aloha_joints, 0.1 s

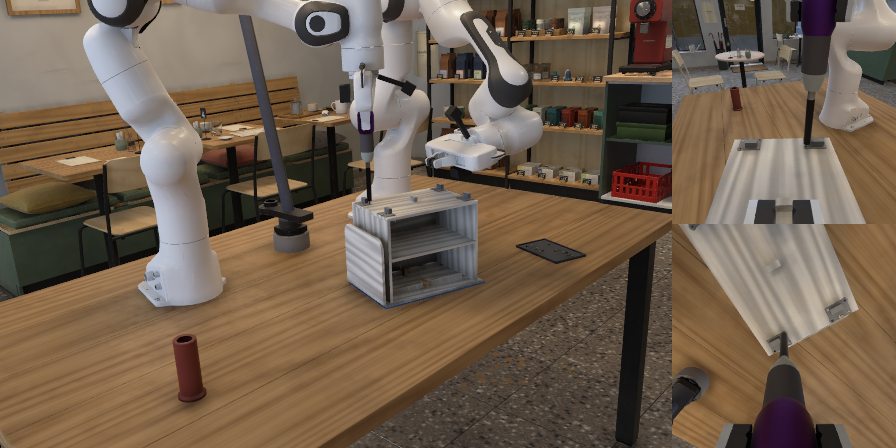R joints 49 -23 -4 136 -2 67 4, 368 -64 1140, 0 0 -100, 67 -75 0, 36. L joints 14 7 -1 136 79 86 37, 451 62 1038, -34 -93 -16, -94 34 0, 10. Camera 1325 -1063 1343, -70 65 -30, 69 72 -6
[0.252, 0.125, -0.016, 2.367, 1.381, 1.509, 0.644, 0.12, 0.852, -0.409, -0.078, 2.370, -0.034, 1.171, 0.064, 0.46]

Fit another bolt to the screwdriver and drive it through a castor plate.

[0.248, 0.126, -0.019, 2.365, 1.375, 1.514, 0.645, 0.12, 0.852, -0.410, -0.077, 2.370, -0.034, 1.172, 0.065, 0.33]
